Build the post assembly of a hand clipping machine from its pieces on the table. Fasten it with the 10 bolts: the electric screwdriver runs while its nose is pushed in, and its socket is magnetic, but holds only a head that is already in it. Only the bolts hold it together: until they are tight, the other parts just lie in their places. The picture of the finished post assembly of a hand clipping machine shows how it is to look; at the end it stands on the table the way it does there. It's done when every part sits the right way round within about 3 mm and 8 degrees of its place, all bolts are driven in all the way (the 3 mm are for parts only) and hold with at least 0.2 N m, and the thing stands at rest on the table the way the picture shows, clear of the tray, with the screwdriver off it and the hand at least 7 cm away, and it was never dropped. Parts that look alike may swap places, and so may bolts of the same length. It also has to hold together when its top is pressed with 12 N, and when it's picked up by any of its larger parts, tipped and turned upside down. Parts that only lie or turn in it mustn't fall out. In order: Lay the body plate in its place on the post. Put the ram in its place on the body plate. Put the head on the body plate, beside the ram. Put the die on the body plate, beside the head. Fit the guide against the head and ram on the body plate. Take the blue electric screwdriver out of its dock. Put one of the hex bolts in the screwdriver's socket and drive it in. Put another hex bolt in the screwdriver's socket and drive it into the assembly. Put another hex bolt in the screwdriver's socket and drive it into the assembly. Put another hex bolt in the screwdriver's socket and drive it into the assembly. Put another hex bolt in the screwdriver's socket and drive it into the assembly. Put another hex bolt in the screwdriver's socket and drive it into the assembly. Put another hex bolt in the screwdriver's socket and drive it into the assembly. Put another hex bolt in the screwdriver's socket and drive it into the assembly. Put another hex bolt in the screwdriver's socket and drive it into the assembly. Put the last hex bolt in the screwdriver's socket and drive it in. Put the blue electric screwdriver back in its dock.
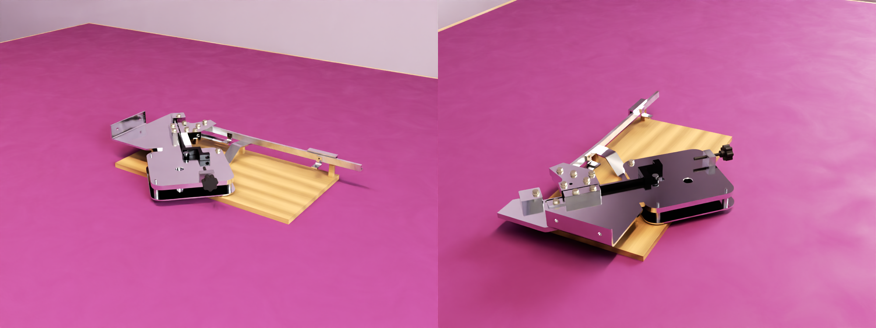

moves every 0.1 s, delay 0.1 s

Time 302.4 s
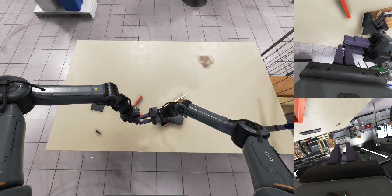C569 R487689284408531478520492402020e596621257 L485683283535591477592472527008e400578280 E500569

R500500500500500500504
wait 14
L500500500500500500508
hold
hold
hold
hold
hold
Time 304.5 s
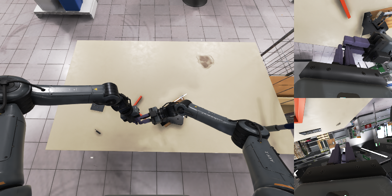C569 R487689284408531478520492402018e596621257 L485683283535591477592472527016e400578280 E500569

L499497500
L497492502
L494486505
L490479507
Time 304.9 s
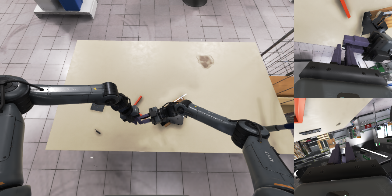C569 R487689284408531478520492402018e596621257 L484681283535591478592471527016e400577280 E500569

L490478506
L493483504
L497490502
hold
